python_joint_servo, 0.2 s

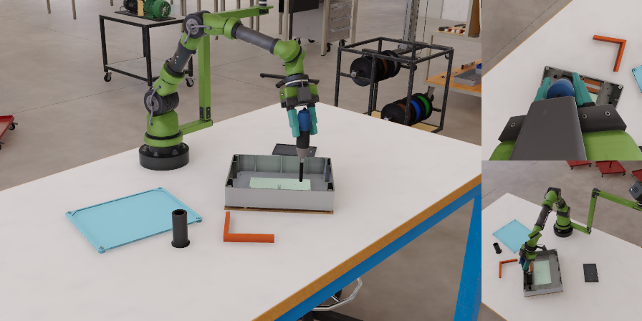R joints -9 27 5 77 -41 65 32, 552 62 236, 42 -20 -89, -44 -90 -1, 42. Camera 1523 -1155 803, -65 65 -39, 71 71 0
arm.servo_j([-0.164, 0.472, 0.086, 1.351, -0.711, 1.139, 0.552])
arm.gripper.move(0.042)

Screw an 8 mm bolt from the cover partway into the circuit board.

arm.servo_j([-0.213, 0.570, 0.060, 1.247, -0.751, 1.174, 0.626])
arm.gripper.move(0.032)
